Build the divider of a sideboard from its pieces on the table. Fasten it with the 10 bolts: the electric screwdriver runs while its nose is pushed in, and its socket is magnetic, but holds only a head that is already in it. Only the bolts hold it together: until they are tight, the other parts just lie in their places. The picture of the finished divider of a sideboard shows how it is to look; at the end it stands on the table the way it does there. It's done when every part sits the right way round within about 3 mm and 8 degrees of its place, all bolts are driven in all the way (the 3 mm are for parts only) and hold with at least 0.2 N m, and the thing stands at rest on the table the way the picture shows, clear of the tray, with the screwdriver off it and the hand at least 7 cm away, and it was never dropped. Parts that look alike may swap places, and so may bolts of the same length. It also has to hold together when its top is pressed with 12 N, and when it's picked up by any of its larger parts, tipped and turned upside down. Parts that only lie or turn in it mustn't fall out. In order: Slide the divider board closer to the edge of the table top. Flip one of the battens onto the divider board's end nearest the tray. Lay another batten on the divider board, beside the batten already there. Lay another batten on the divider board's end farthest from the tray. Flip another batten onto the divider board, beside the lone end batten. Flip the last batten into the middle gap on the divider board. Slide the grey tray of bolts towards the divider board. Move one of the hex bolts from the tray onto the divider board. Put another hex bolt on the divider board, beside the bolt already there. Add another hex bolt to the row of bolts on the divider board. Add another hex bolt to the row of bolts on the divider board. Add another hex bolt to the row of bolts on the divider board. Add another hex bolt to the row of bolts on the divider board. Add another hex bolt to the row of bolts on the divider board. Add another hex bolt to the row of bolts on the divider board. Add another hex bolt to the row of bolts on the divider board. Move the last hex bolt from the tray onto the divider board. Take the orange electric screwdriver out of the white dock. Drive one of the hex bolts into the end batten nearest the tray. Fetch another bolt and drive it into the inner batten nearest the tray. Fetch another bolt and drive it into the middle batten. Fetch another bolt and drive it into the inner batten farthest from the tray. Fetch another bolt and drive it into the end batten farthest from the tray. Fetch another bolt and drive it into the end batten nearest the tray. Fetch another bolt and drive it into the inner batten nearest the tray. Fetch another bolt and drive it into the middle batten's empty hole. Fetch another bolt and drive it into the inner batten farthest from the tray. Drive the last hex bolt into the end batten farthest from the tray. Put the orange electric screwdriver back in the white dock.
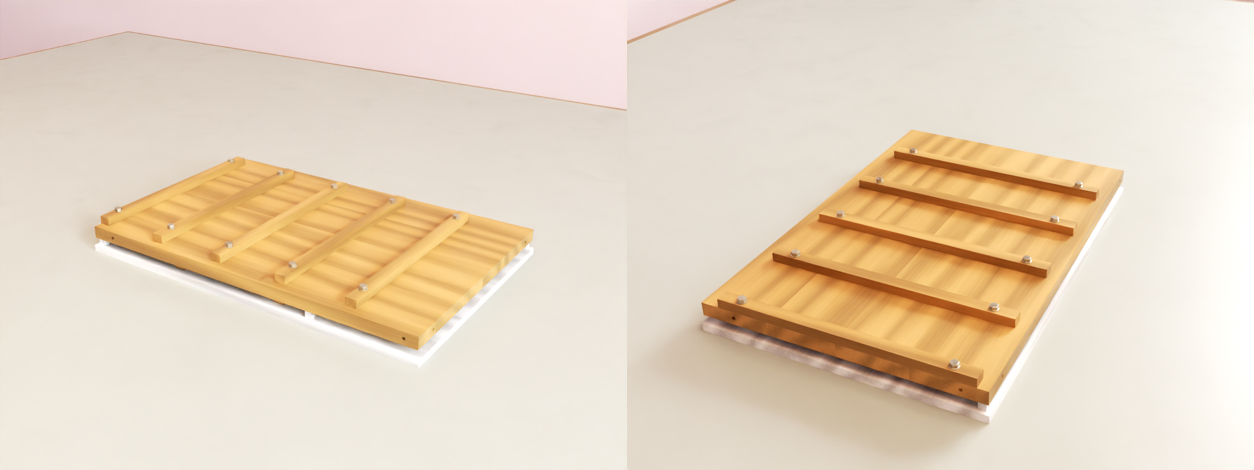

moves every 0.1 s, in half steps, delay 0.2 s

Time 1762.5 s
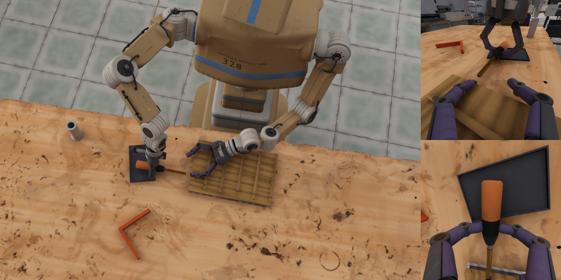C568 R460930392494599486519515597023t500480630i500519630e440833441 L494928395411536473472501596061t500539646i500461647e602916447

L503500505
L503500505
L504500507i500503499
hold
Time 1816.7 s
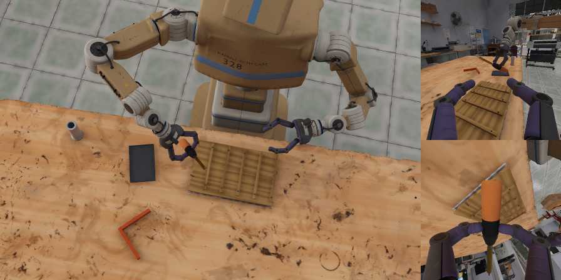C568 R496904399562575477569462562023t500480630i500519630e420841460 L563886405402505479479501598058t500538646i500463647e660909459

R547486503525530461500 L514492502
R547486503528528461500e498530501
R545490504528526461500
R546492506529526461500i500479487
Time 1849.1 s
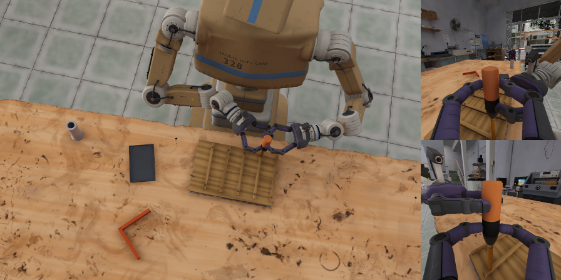C568 R561899402567505426426501433023t500480630i500519630e460911463 L559889403402500480480501598023t500520644i500481644e655912459

R498500501i500475483 Lt500473487
R499502503 L500500504
Lt500474488
L499502503
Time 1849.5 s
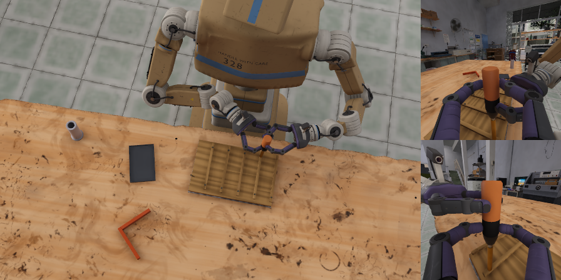C568 R561899402567505426426501433023t500480630i500519630e460911463 L559889403402500480480501598023t500521645i500481644e655912459

R499502503
hold
hold
hold
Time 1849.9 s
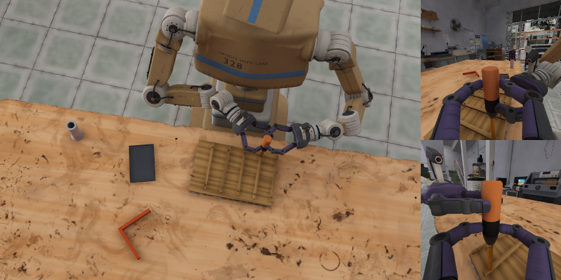C568 R561900402567505426425501433023t500480630i500519630e460911463 L559889403402500480480501598023t500520645i500481644e655912459

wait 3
R498498501 L498498501
R498496501 L498494501
R498494501 L499494503
R498494501 L501494502
hold
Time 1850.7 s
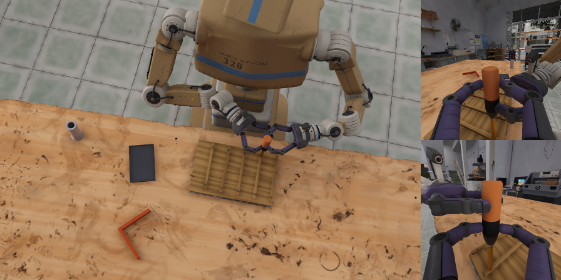C568 R561899402567505426425501433023t500480630i500519630e460911463 L559889403402500480480501598023t500520645i500481644e655912459

R499496503
L499496503
hold
R499498503500500500500
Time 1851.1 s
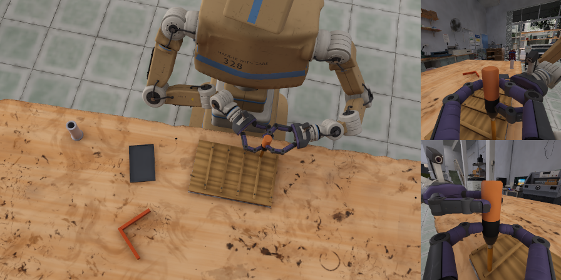C568 R561899402567505426425501433023t500480630i500519630e460911463 L560888403402500480480501598023t500520645i500481645e655912459

hold
hold
hold
hold
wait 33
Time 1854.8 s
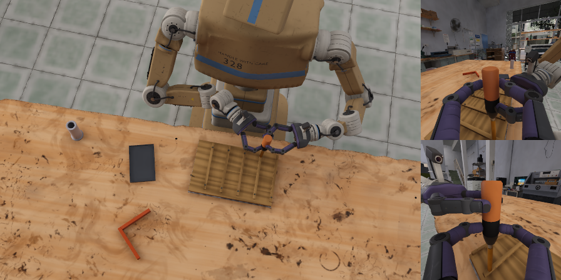C568 R561899402567505426425501433023t500480630i500519630e460911463 L560888403402500480480501598023t500520645i500481645e655912459

hold
Li500535482
hold
hold
hold
hold
hold
hold
hold
hold
hold
hold
hold
hold
hold
hold
Lt500474487
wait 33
Rt500515491i500477485
Rt500507497i500488495
Rt500499500i500500501
Rt500497500i500502500
Rt500497500i500503500
hold
hold
hold
Rt500498500i500501500
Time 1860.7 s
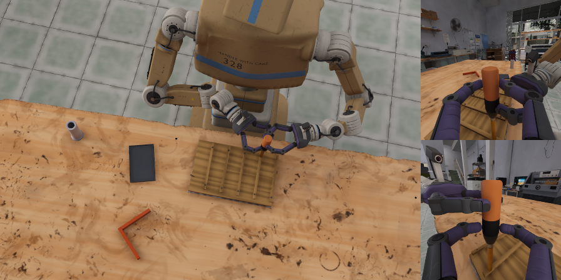C568 R561899402567505426425501433029t500477630i500522630e460911463 L560888403402500480480501598023t500520644i500481645e655912459

Rt500496500i500504500
hold
hold
hold
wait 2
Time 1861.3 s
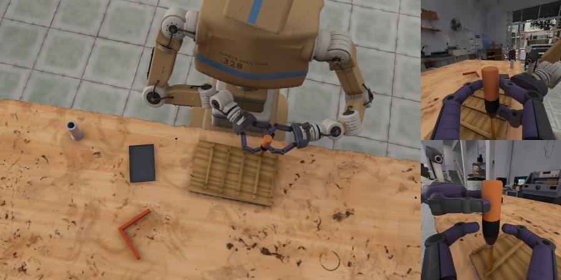C568 R561899402567505426425501433037t500473630i500526630e460911463 L560888403402500480480501598023t500520644i500481645e655912459

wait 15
R500498500497500499500
R501500497491500496500
R502500499489500496500t500502500i500499500
hold
hold
R499496503499500498500
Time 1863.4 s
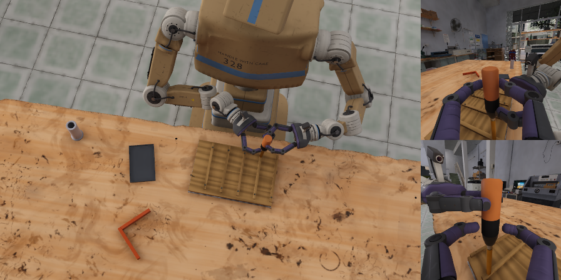C568 R561899401567501425425499433036t500473630i500526630e461911464 L560888403402500480480501598023t500520644i500481645e655912459

Rt500501499i500498499
Rt500506497i500491496
Rt500511495i500483492
Rt500513494i500480490
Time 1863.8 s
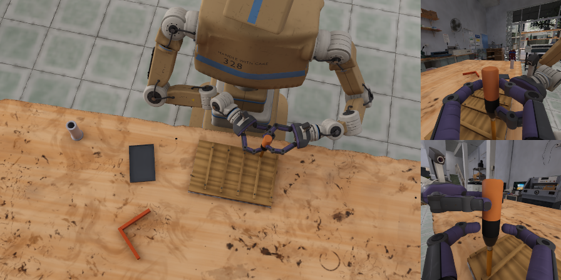C568 R562899402567500425425499433034t500475630i500525630e461912464 L560888403402500480480501598023t500520644i500481645e655912459

Rt500507497i500488495
Rt500505499i500492498
Rt500509496i500486494
Rt500511494i500482491
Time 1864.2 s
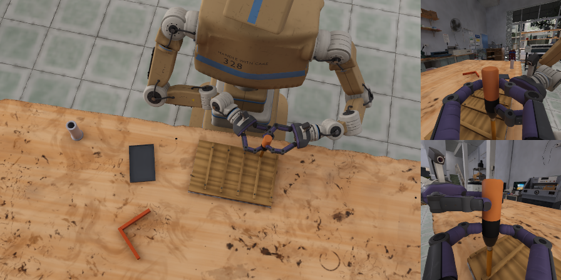C568 R562899402567500425425499433024t500479629i500520628e461912464 L560888403402500480480501598023t500520644i500480645e655912459

Rt500513494i500480490
hold
hold
Rt500513493 Li500536482
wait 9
Lt500475488
hold
hold
Lt500483493i500525490
Lt500496499i500506499
Lt500502500i500499500
Ri500479489 Lt500503500i500497500
Lt500504500i500496500
hold
hold
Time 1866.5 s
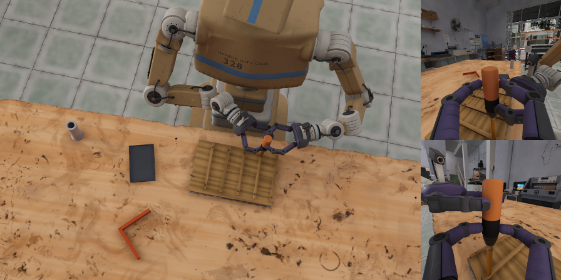C568 R561899402567500425425499433023t500480629i500520629e461912464 L560888403402500480480501598029t500523645i500477645e655912459

Lt500502500i500498500
Lt500503501i500497501
Lt500503501i500497501
Lt500510501i500490501
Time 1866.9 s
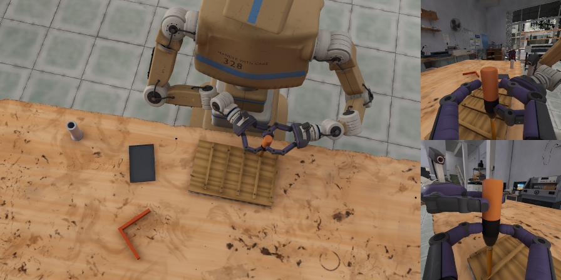C568 R562899402567500425425499433023t500480629i500520629e461912464 L560888403402500480480501598035t500526645i500474646e655912459

hold
hold
hold
hold
hold
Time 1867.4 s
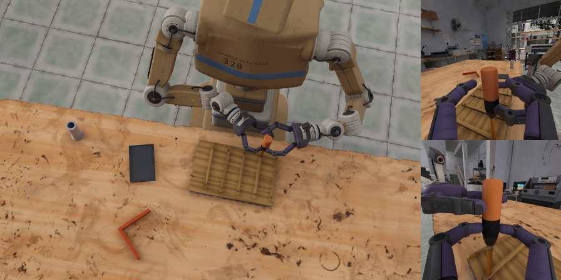C568 R562899402567500425425499433023t500480629i500520629e461912464 L560888403402500480480501598053t500536646i500466647e655912459

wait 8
R498498501 L501498502
R496498500503500496500 L509498504
R492496497505500493500 L520498508
R488496495509500491500 L537498511
R485496492512500487500e484490490 L551498512
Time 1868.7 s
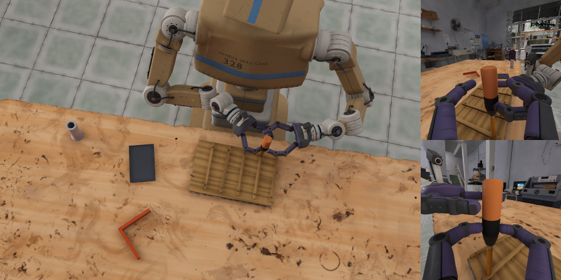C568 R561899401567500425425502433023t500480629i500520629e461911464 L561888403402500480480501598055t500536646i500465647e656912459

R483498488512500485500 L549498513
R485498488512500485500i500479488 L538496512
R485498488512500485500 L520494508
R487498488512500485500
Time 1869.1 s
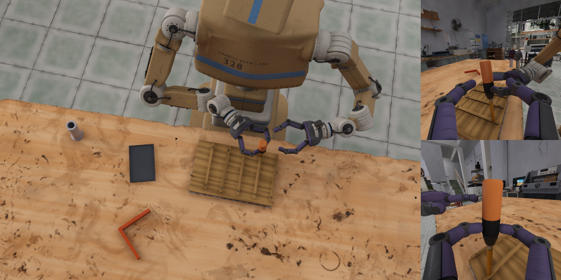C568 R558899399567500426426515434023t500480629i500520630e458910463 L571888405402500480480501598055t500536646i500465647e663909465

R485498488512500485500 L498498501
R483500488512500485500
R484500490512500485500
R487500491512500487500t500513493
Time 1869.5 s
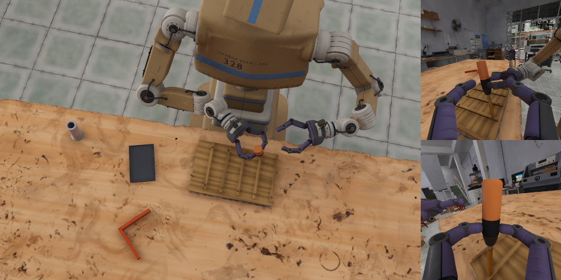C568 R555900396567499426429529436023t500480629i500520630e455909463 L573888405402500480480501598055t500536646i500465647e664908467

R488496495509502491500 L499496503
R492492497
R496494500501500497500
R496492500
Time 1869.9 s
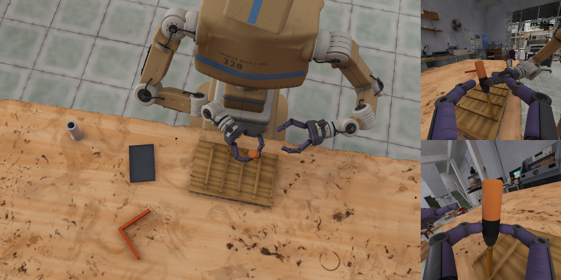C568 R553900394566499425431540439023t500480629i500520630e453908463 L573888406402500480480501598055t500536646i500465647e664907467

R496490500
R496488500
hold
R499496503
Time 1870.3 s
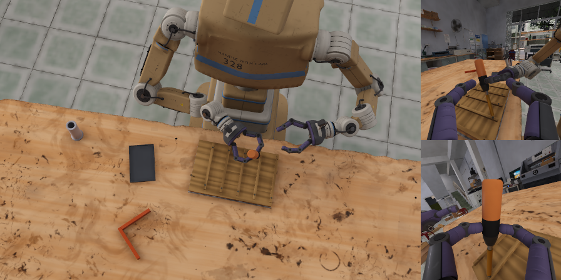C568 R552899393566499425432540439023t500480629i500520630e452907463 L573888406402500480480501598055t500536646i500465647e664907467

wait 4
Rt500513494
hold
hold
Rt500513493
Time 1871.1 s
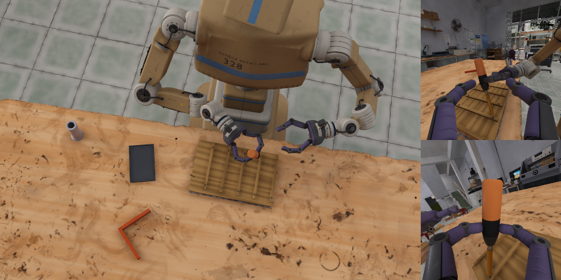C568 R552899393567499425432540439023t500480630i500520630e452907463 L573888406402500480480501598055t500536646i500465647e664907467

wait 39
R498494501
R496492500
R493486499499498503500i500479487
R487480497496498506500
R482476496490496512500
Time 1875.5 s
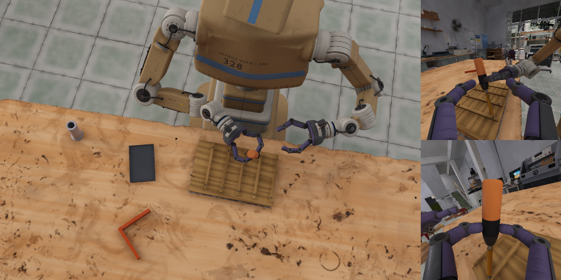C568 R552898393566499425432540439023t500480630i500520630e452907462 L573888406402500480480501598055t500536646i500465647e664907467

R476480497481490521500e457456481
R470484497474486529500
R466492499471484535500
R464496500468484539500
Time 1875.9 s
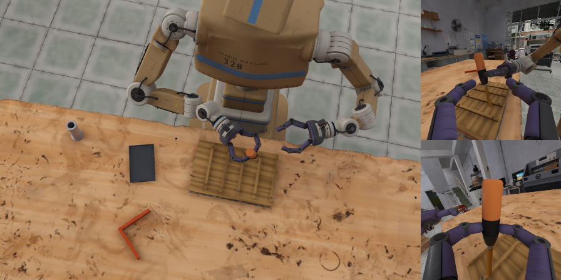C568 R549894392570500428431528433023t500480630i500520630e446901460 L573888406402500480480501598055t500536646i500465647e664907467

R462496501466482539500
R462498501466480539500
R463500503466480539500
R465502502466482539500 L498498501
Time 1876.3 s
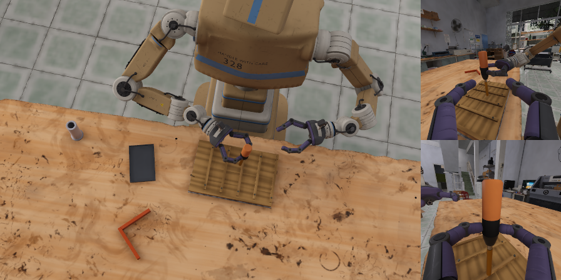C568 R541894392577505436437492423023t500480630i500520630e435890458 L573888406402500480480501598055t500536646i500465647e664907467

R464502500466480539500 L494500501
R463502498465480538500e474448497 L487502502t500501500i500499500
R463504498465480538500 L478506500501498497500
R463504498465480538500 L468510498502498495500
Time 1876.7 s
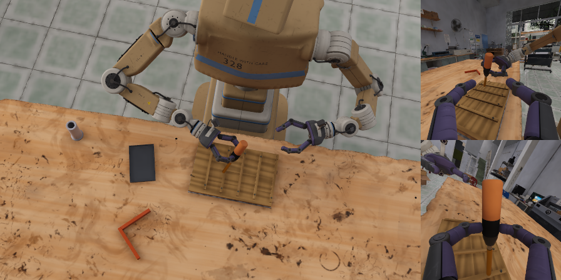C568 R534896392583514446456456422023t500480630i500520630e427880459 L572888405402500480480501598055t500536646i500465647e664907467

R463502498467478537500 L461512497501500493500
R464502500467478537500 L457514495501500493500i500499500
R465504502467478537500 L456516493502498495500
R465504502468476539500 L456516493502496495500
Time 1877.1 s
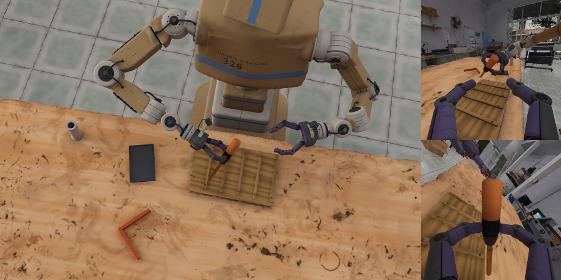C568 R526898392585524454485428433023t500480630i500519630e422870460 L566891405402503480480501598056t500537646i500464647e660910463

R465504502468476539500 L456516493501498493500
R466504499467476537500 L455516491501498493500t500501500
R466504499469474536500 L453516492501498493500
R464504500470472538500 L453514495501498493500
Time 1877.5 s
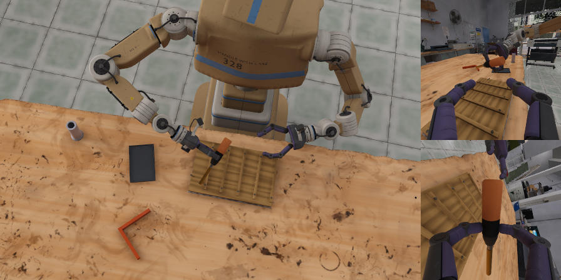C568 R518900392584538461518413454023t500480630i500519630e420862460 L556895403403508479479501598057t500537646i500463647e653913458

R464506500472472537500 L455514496502498495500
R464508500472472537500e504462491 L457516495502498495500i500499500
R462508499470470538500 L452516493501498493500e454510481
R462508501472470537500 L452516493501498493500
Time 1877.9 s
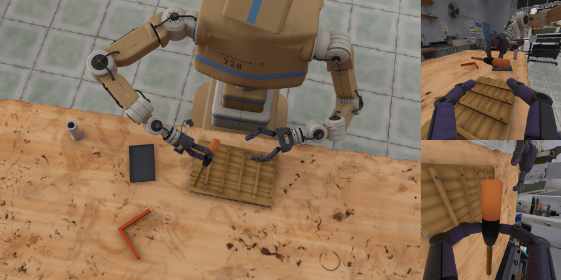C568 R510902392579552467548414481023t500480630i500519630e420856459 L545900401403512478477501597058t500538646i500463647e645915454

R463510503474470538500 L456516493504498494500
R463508503474468538500 L457514495502498495500
R463510503476468537500e512464487 L455516496501498493500
R470508502480474532500 L461516497501498493500e462504492
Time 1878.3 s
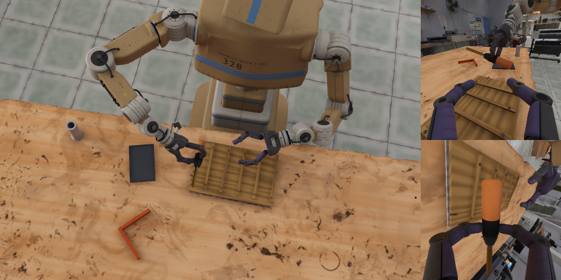C568 R500905392570566471571430512023t500480630i500519630e420849458 L535904399404517477476500597058t500538646i500463647e636917450

R485502501489486519500 L479508502
R497500504i500479488
L503494501
hold
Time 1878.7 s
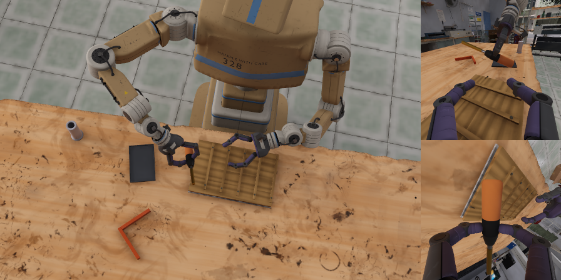C568 R494908392560576473579450534023t500480630i500519630e422844457 L527908398405521476476501597058t500538646i500463647e629918449

hold
R496500502496494506500 L494500501
R480506501490480521500e512478489 L475506499501498497500
R464510500485470532500 L460510496502498495500e461500490
